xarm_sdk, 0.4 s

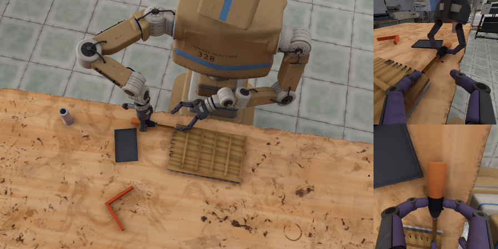R 341 -275 14, 14 11 -98, -99 5 -14, 23, tips 0 -20 130, 0 20 130. L 309 -152 34, 43 -83 -35, -89 -45 -1, 59, tips 0 38 146, 0 -38 147. Base. Camera 995 -35 1742, -37 -4 -93, -16 99 2
right.set_servo_cartesian([340.9, -274.6, 14.4, -172.2, 6.9, -92.2])
right.set_gripper_position(158)
right.move_thumb(0.0, -20.5, 130.3)
right.move_index(0.0, 19.6, 129.6)
left.set_servo_cartesian([309.1, -152.4, 34.2, -177.8, -69.3, -65.1])
left.set_gripper_position(398)
left.move_thumb(0.0, 38.0, 145.9)
left.move_index(0.0, -37.7, 146.9)
base.move(0.0, 0.0, 0.0)

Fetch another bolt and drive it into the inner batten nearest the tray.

right.set_servo_cartesian([340.9, -271.2, 14.6, -172.2, 6.9, -92.2])
right.set_gripper_position(60)
right.move_thumb(0.0, -7.6, 123.2)
right.move_index(0.0, -0.4, 116.7)
left.set_servo_cartesian([309.5, -152.5, 31.0, -179.2, -69.0, -63.8])
left.set_gripper_position(405)
left.move_thumb(0.0, 37.4, 145.9)
left.move_index(0.0, -38.5, 147.4)
base.move(0.1, 0.1, 0.0)
